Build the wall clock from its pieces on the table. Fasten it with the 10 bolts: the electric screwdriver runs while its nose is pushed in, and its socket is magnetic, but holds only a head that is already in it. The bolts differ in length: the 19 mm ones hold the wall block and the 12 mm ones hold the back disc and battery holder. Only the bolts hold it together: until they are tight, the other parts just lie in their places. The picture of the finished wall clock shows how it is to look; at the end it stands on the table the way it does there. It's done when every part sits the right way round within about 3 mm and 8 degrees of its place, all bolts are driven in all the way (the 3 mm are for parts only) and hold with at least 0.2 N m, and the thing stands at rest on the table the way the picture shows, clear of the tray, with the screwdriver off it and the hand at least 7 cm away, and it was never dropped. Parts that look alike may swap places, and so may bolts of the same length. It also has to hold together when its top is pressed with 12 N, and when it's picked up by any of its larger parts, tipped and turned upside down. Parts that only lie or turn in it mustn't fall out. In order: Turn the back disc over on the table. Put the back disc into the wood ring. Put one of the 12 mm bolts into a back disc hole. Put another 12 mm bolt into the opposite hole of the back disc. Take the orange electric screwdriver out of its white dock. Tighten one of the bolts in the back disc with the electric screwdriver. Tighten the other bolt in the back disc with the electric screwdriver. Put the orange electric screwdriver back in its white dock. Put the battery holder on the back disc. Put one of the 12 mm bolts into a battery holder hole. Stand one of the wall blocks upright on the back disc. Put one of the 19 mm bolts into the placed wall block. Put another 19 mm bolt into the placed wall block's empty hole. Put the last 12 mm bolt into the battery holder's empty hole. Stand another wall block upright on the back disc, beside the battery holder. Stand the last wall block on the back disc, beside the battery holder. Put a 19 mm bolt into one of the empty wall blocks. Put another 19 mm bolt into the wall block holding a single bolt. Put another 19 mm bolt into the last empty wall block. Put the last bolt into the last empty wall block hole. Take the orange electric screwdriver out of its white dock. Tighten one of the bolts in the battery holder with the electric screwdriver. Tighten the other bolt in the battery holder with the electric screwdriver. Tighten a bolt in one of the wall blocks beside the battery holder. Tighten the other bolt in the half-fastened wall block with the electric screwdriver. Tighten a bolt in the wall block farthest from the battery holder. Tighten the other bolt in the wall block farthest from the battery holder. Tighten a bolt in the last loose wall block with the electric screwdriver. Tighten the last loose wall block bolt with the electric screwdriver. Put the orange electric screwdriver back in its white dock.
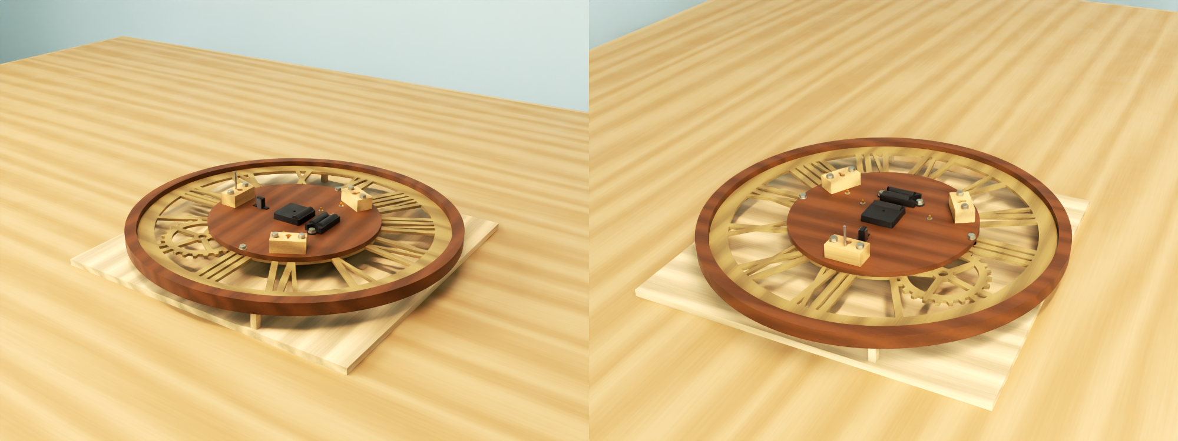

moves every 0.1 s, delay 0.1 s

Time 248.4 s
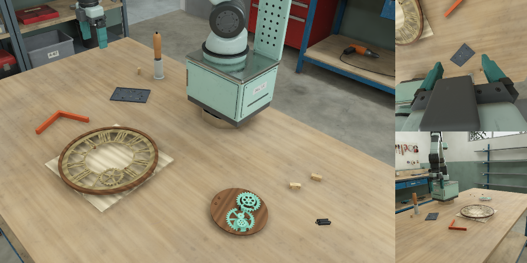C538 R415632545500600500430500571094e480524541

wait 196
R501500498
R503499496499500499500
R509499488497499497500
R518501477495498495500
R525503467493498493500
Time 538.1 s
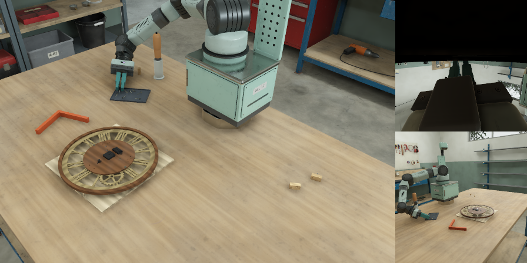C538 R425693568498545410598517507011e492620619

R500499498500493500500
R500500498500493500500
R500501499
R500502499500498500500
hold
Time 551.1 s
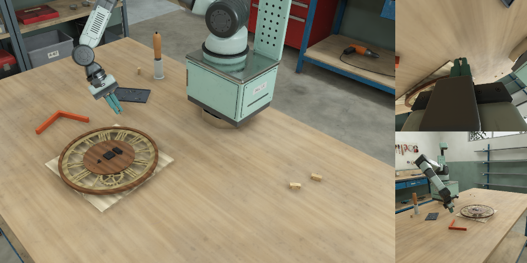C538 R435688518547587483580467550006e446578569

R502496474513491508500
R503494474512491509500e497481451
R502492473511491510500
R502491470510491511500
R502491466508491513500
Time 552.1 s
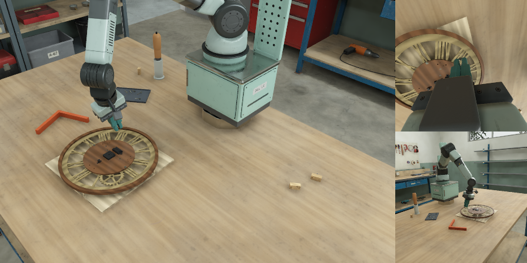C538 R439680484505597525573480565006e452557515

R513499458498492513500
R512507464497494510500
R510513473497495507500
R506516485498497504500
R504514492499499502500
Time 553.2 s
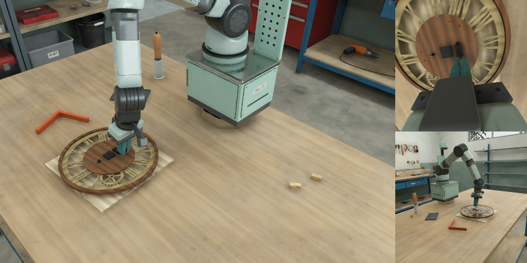C538 R446685463479596519566499575006e463557490

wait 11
R500501500
R500502500
R500504500
R500506499
R500505499
R500503500
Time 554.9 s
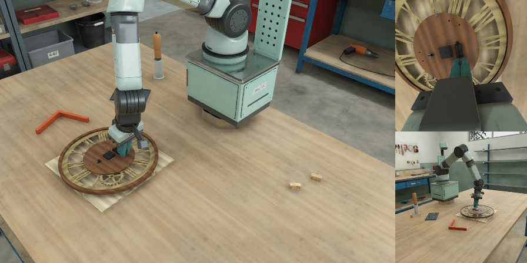C538 R447687462479596519566499575006e463559489

R500502500
R500503500e497503502
hold
R500502500
R500501499
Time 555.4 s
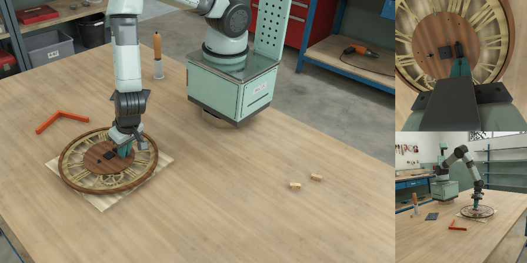C538 R446689462479596519566499575006e462560489

hold
hold
hold
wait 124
R500500500500500500515
R500500500500500500504
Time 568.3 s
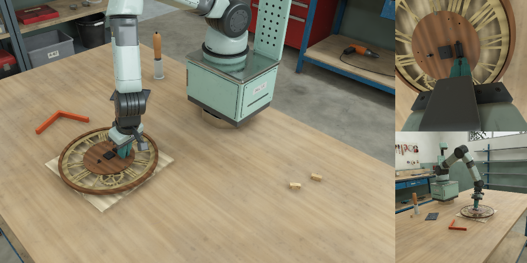C538 R446689462479596519566499575006e462560489

hold
hold
hold
hold
hold
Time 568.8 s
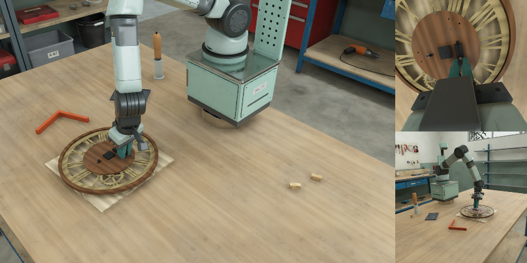C538 R446689462479596519566499575010e462560489

hold
hold
hold
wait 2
R500499500
R500498500
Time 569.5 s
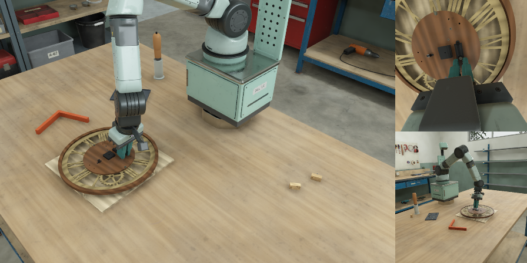C538 R446689462479596519566499575010e462560489

R501495498500499500500
R503492496500498500500
R511491489500495501500
R520490481500491501532
R527491474501488501500
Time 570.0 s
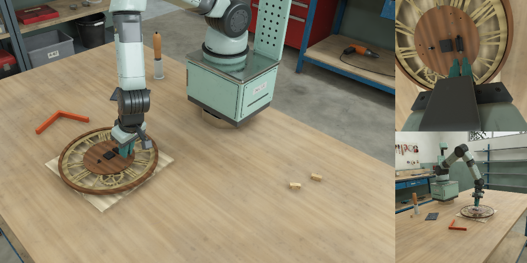C538 R450685459477596518561500579010e464558489

R533495470501486501500e517499480
R536498470501485502500
R537499471501485502500
R540499471500485501500e521502478
R541499474500485501500
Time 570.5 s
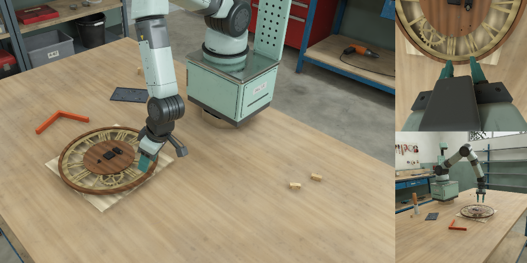C538 R469683443470595512538500593042e475557477

R542500476500485502500
R544500477500484502500
R544501481500485501500e523504482
R544501484500485501500
R545501485500484502500
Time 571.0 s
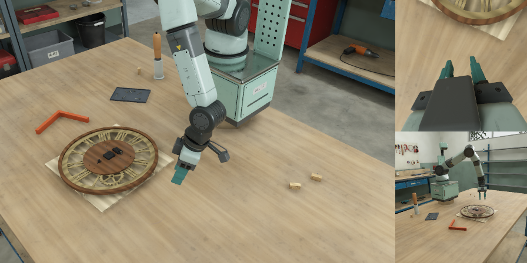C538 R493683432466594503510500600042e489558467

R546501486500485502500
R547501488500485501500e526505486
R547501492500485501500
R549501494500484501500
R549501496499484502500
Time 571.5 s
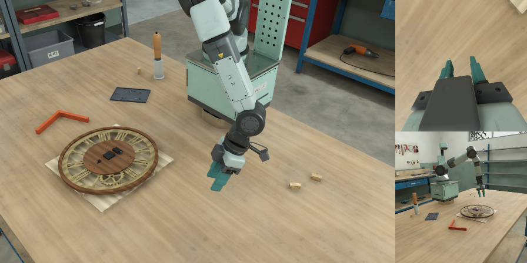C538 R519684426464593492480500598042e504560459

R550501497499484502500
R550501499499485501500e529506491
R550501502500485501500
R547502505500485501500
R548501507499484501500
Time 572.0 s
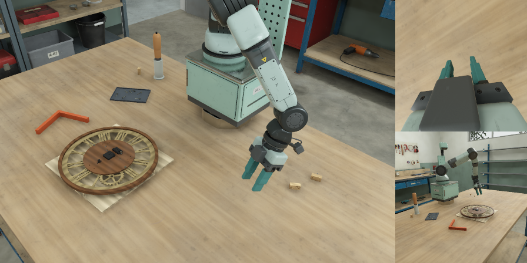C538 R546684427465592481452500588042e521563454

R548502509499484501500
R548503511499485501500
R547504513499485501500e531509498
R546504516499485501500
R545503518499485501500
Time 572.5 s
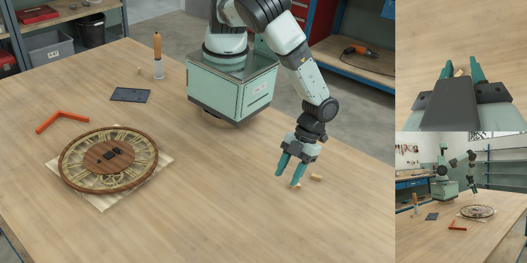C538 R572686434470590469429500570042e539566453

R543504520499485501500
R542505521499485501500
R538507521499486501500
R532508518499488500500
R524507514500491500500
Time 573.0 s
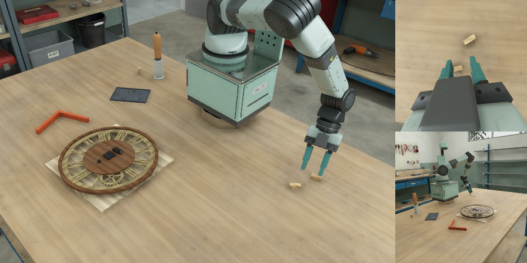C538 R594689445478589461412500548042e558570456

R513505507500496500500
R506503503500498500500
hold
hold
hold
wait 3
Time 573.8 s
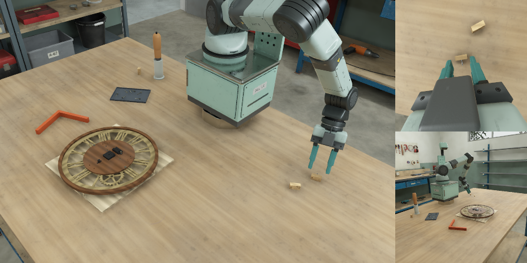C538 R599690448481589459409500542042e563573457

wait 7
R500501500
R499503499
R498507497
R498510496
R498510497
R499508499
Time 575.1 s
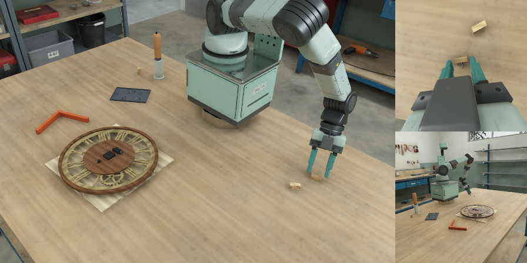C538 R598693447481589459409500542042e563575456

R500506500
hold
R501501500
R500501500500500500460
R500501500500500500460
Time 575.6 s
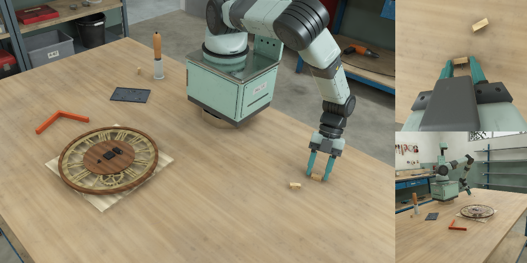C538 R598696447481589459409500542042e564577456

R499500500500500500460
hold
R500500500
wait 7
R500499500
R500497500502500499500
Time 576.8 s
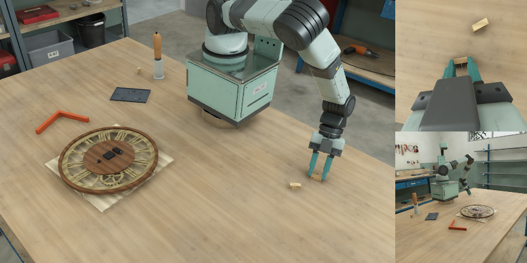C538 R598696447481589459409500542030e564577456

R500496500505500498500
R499496500509500496500e478496493
R499497500513500494500
R500498500515500492500
R500498500516500492500
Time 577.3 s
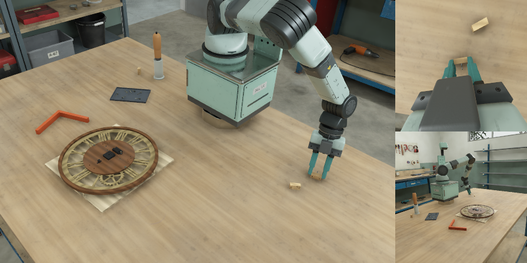C538 R598694447487596474409499542030e556575453

R499498500516500492500
R499498499516500492500
R500498499516500492500
R500498499516500492500
R500498499515500492500
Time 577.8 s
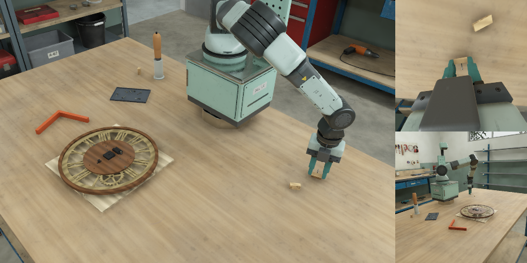C538 R598693447501600504409500542030e538579448

R499498500515500492500
R499498500516500493500
R500498500516500493500e475532497
R500498500516500492500
R500498500516500492500
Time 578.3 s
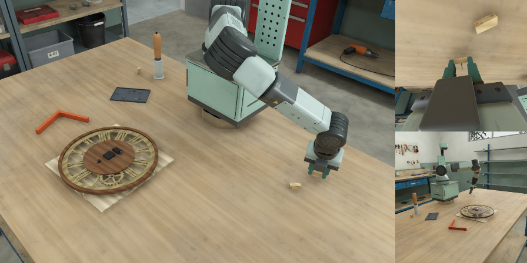C538 R598692447515593533409499542030e523593445

R500498499516500492500
R500498499515500492500
R499498499516500492500
R499499499516500492500
R500499499515500492500
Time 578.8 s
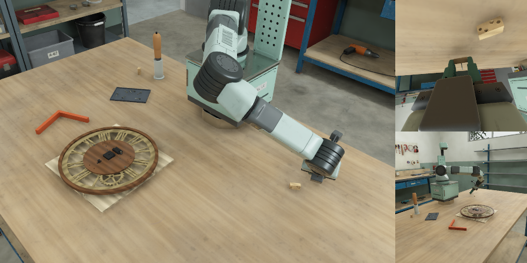C538 R598690446526578557409500542030e516609446

R500499499516500492500e504531504
R500499500516499493500
R499499500515500493500
R499499500513500494500
R499500500509500496500
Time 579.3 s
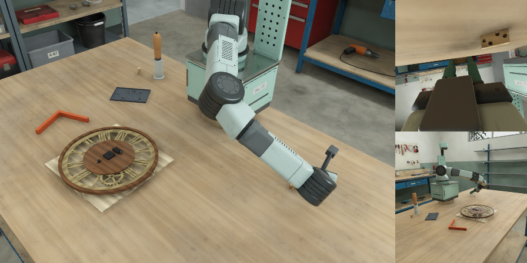C538 R598690445536551578409500542030e519624448

R500500500504500498500
hold
hold
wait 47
R500499500
R498497499500501500500
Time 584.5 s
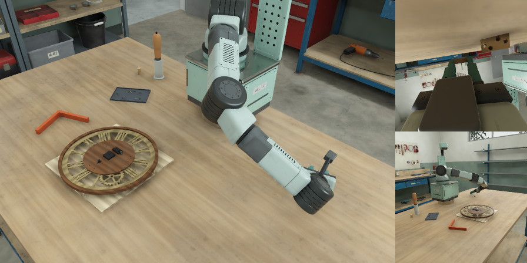C538 R598690445537546581409500542030e521628449

R494493498500503500500
R490490497500507500500
R482488495500512500500e461495506
R475488494501515500500
R472490493500517499500
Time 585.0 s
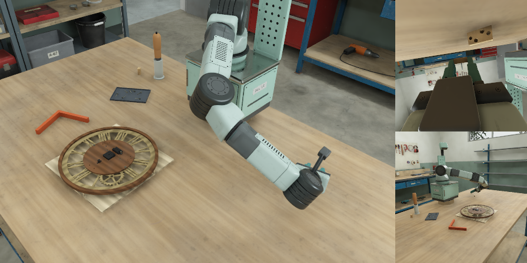C538 R593685444546546576414500551030e510625449

R471492493500518500500
R471494493500518500500
R471496492500518500500e455498524
R470496492500518500500
R470496493500518499500
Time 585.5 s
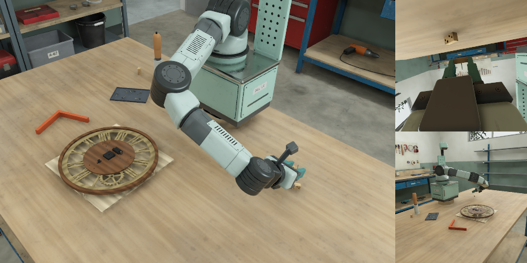C538 R577681440568546557436500577030e483622459

R470496493500518499500
R470496494501519500500
R471496495500518500500e467497533
R469496495500518500500
R470497496500518500500
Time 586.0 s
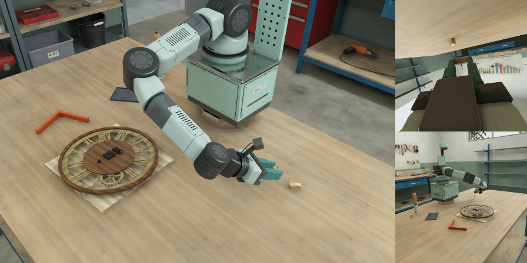C538 R561679436584545530467500594030e462620475

R469497497500518500500
R469497497500518500500
R469498496500518500500e479498537
R468499496500518500500
R469498497500518500500
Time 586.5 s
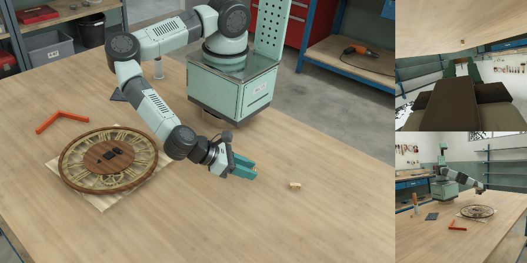C538 R544678433589546499501500600030e448617494

R467498497500518500500
R468499498500518500500
R468499499500518500500
R468498499500518500500
R467498499500519500500
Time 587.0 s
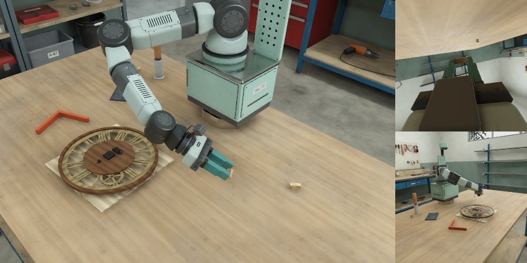C538 R526677431584546469534500594030e440614513

R468497500500519500500
R467497501500518500500
R467498501500518500500
R466499501499519500500
R467499501499518500500
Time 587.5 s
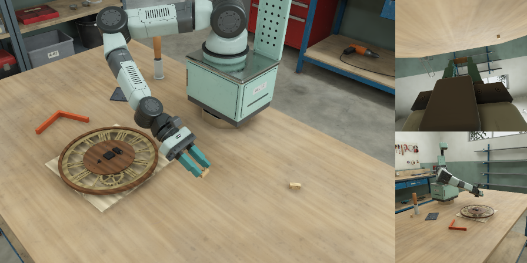C538 R508676431568546442565500576030e437610530

R466499501500518500500
R467499501500518500500
R468499503500518500500
R467500504500518500500
R466500505500519500500
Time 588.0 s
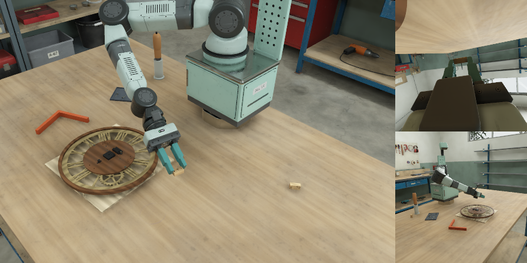C538 R490675431544545423587500550030e437609543

R465500505500519500500e502496516
R465501506500518500500
R465502507500518500500
R465502507500519500500
R466501506500519500500
